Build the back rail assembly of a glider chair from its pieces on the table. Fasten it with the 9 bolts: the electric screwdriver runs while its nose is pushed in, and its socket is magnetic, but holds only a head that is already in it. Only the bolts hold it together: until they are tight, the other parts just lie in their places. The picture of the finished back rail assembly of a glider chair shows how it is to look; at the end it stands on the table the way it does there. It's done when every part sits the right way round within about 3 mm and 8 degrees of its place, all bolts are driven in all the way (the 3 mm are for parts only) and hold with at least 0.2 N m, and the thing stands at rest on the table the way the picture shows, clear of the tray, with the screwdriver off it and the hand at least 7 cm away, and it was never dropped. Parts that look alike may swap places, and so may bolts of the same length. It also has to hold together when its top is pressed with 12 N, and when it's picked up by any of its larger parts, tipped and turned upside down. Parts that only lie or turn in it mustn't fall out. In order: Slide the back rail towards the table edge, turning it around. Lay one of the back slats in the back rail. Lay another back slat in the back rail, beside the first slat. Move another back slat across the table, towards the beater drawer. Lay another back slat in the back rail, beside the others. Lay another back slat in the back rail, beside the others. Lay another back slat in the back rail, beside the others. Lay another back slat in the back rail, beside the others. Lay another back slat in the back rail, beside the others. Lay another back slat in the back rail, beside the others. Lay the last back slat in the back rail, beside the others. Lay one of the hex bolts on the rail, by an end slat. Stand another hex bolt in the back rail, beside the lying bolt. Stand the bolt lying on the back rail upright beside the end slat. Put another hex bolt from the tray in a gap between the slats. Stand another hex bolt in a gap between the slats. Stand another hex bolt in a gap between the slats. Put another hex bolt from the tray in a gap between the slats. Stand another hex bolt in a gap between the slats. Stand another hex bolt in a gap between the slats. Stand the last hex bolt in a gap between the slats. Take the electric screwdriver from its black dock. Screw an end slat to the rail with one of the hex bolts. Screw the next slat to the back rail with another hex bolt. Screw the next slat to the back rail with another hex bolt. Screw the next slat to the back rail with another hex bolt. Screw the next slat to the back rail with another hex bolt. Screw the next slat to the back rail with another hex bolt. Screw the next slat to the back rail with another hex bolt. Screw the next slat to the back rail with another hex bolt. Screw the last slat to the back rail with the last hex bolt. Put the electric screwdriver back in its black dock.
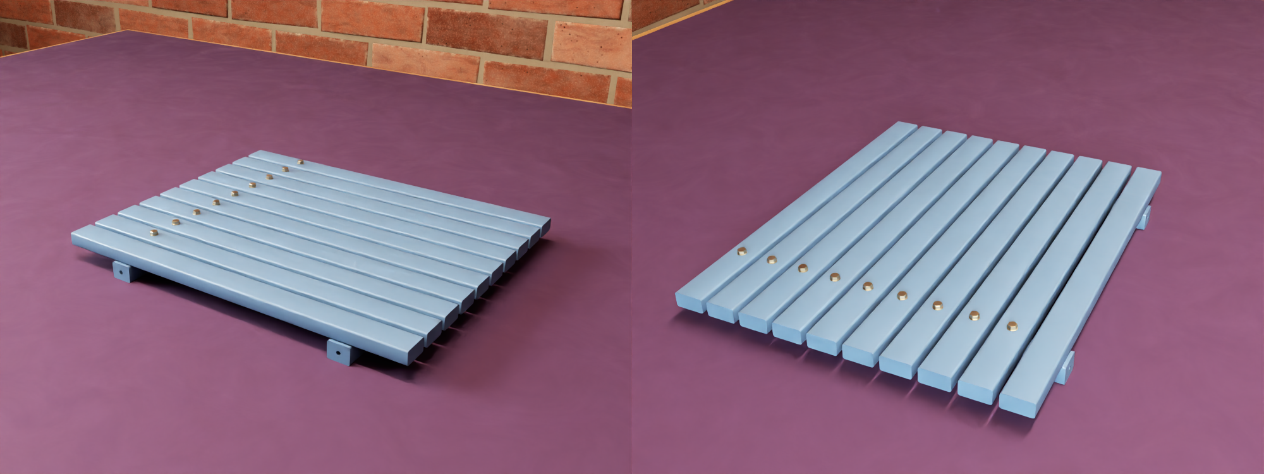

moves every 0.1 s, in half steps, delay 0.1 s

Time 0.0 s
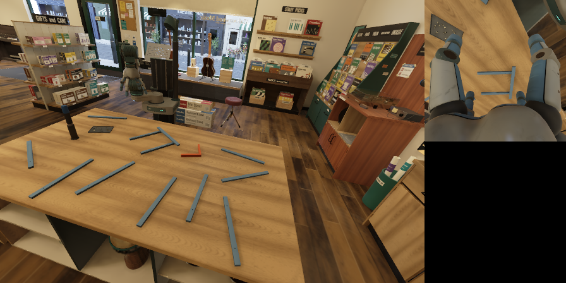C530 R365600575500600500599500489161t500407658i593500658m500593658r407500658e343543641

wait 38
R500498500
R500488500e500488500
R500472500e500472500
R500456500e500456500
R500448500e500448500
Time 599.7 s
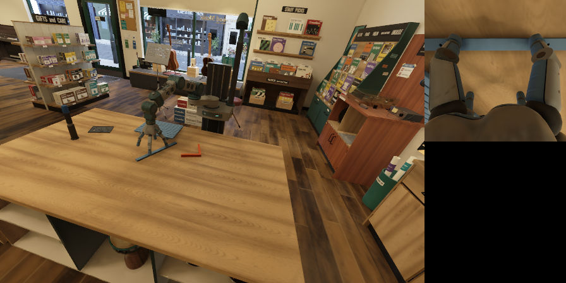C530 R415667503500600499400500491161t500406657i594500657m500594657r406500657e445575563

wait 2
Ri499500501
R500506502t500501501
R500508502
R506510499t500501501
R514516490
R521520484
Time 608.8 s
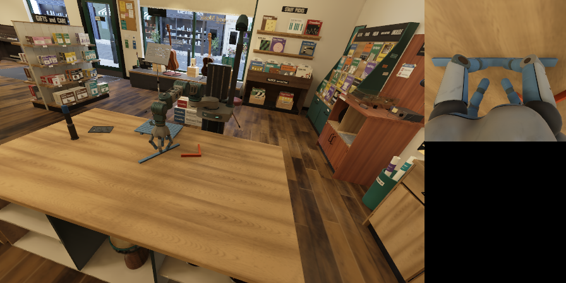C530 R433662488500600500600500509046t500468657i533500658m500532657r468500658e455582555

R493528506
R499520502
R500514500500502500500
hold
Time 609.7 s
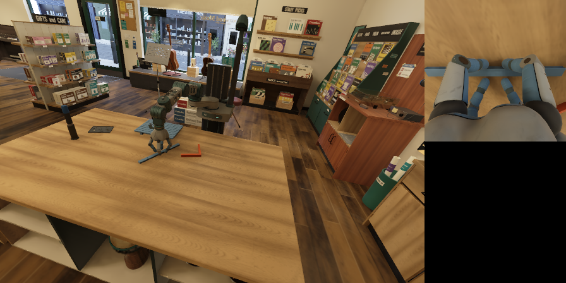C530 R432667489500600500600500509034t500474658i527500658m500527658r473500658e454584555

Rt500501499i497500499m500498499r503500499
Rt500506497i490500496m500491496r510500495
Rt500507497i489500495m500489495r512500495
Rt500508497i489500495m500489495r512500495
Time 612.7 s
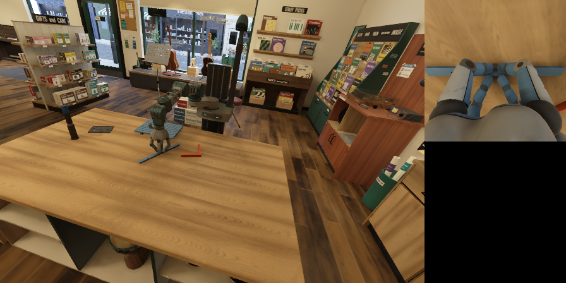C530 R432667489500600500600500509021t500480657i520500657m500520657r480500658e454584555

R500458502
R497452511500502500500e498478517
R491454529500508500500
R482464550500516502500
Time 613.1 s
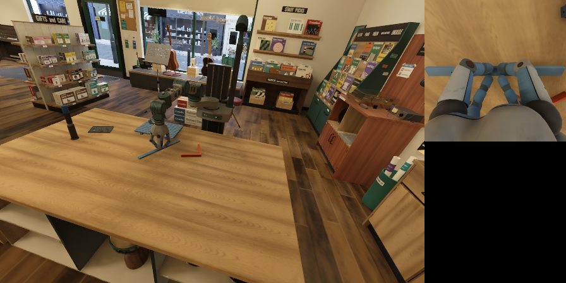C530 R431658492500600500600500506021t500481657i520500657m500520657r480500658e454578559

R479476571500522502500
R477486586500524500500
R471490596500526500500
R470492599500528500500
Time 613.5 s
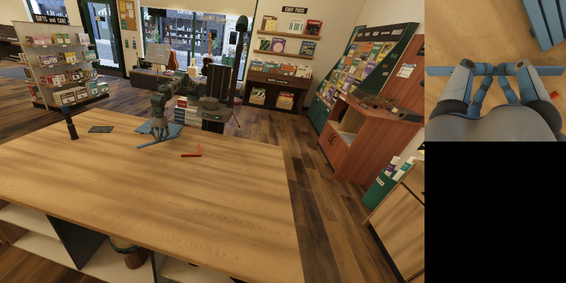C530 R427654507499600499600501491021t500481657i520500657m500520657r480500658e451570570

R476494599502528500500e487464580
R482496600502528501500
R484498597500528502500
R486498597500528500500
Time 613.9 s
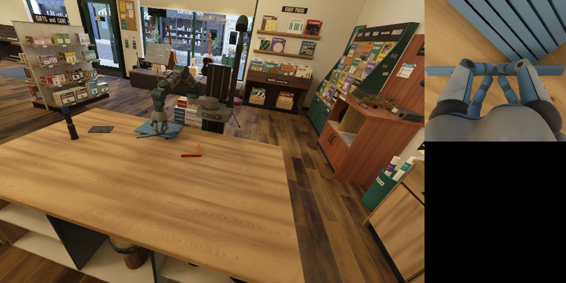C530 R422653528497600500595503470021t500481657i520500657m500520657r480500658e449561587

R488500600502528500500
R491500603502528500500
R494500605500530500500e508472579
R496500606500530502500
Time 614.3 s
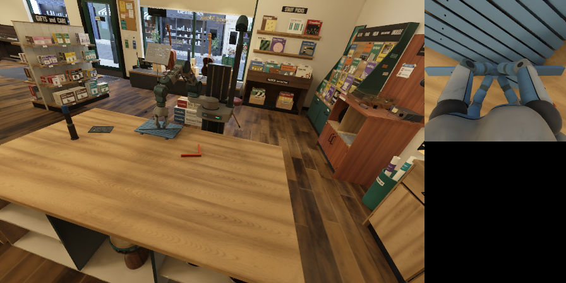C530 R420653550497600500587503451021t500481657i520500657m500520657r480500658e450553603

R500500603500528502500
R501500599500528500500
R501500601500530500500
R501500601500532500500
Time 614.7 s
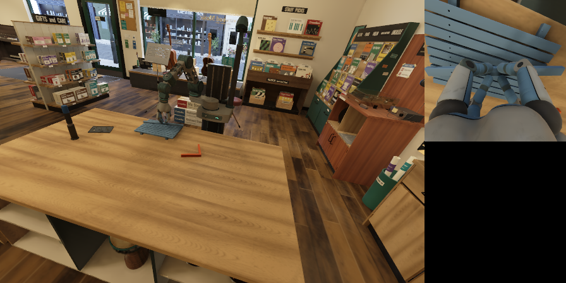C530 R419654572495600500574503433021t500481657i520500657m500520657r480500658e453547620

R503500598500530502500
R504504590500528502500
R504512571500522500500
R502520549500516500500
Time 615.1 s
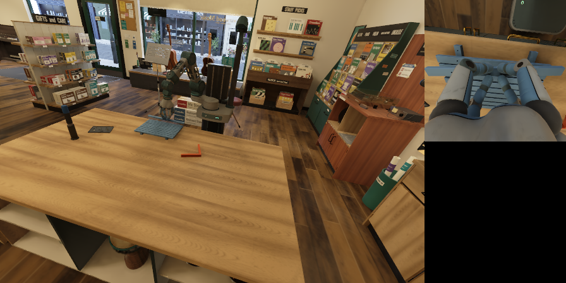C530 R420655593494600500556504418021t500481657i519500657m500520657r480500658e457542635

R500524525
R500522508e495514495
R498516500
R498508499
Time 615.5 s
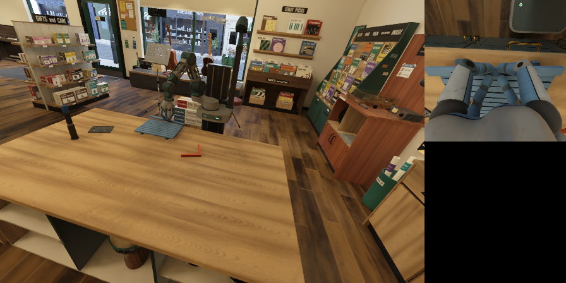C530 R420659597494600501554504416021t500481657i519500657m500520657r480500658e456543636

hold
hold
R500500500
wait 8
R498502500
R497506503500502500500
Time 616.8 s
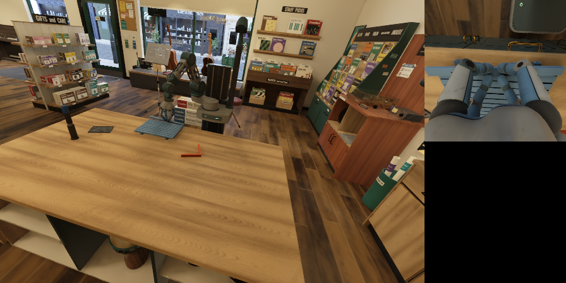C530 R420660597494600501554504416021t500481657i519500657m500520657r480500658e456544635

R499508502
R499508502
R500506500
R500504498
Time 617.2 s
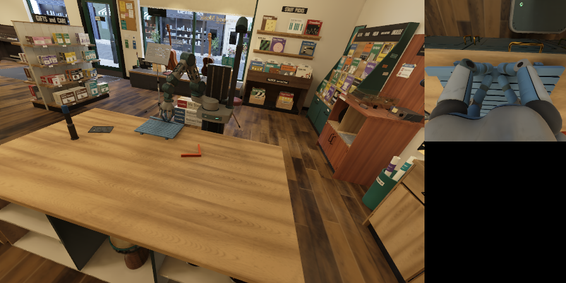C530 R419661597494600501553504415021t500481657i519500657m500520657r480500658e455544635

hold
hold
R500502500
hold
hold
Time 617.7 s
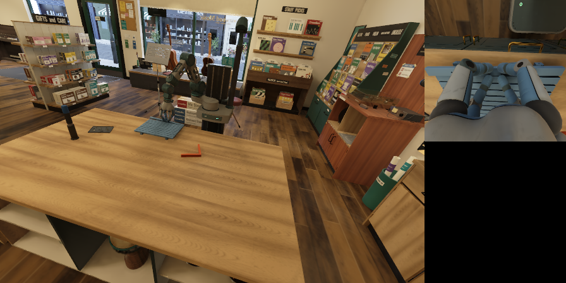C530 R419662597495600501553503415021t500481657i520500657m500520657r479500658e455545634

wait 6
Rt500519490i472500484m500472484r529500483
Rt500517491i476500486m500475486r526500485
Rt500514493i480500489m500479489r522500488
Rt500511495i484500492m500484492r517500491
Rt500509496i488500494m500487494r514500493
Rt500507497i490500495m500489495r511500495
Rt500506497i492500496m500491496r510500495
Rt500505498i493500497m500492497r509500496
Rr508500496
